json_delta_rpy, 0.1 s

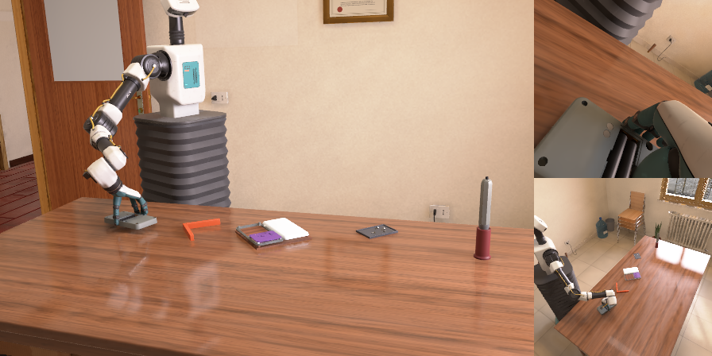R 283 -499 32, -1 0 -100, -14 99 1, 91, tips 15 -5 124, 21 101 126, 4 100 125, -13 100 121, -27 95 107. Base. Camera 1992 -1517 653, -68 69 -25, 72 70 -4

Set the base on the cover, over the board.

{"arm": {"position": {"x": 2.5, "y": 1.9, "z": 10.4}, "rotation": {"roll": 0.0, "pitch": 0.0, "yaw": -0.2}, "grip": 0.80}}
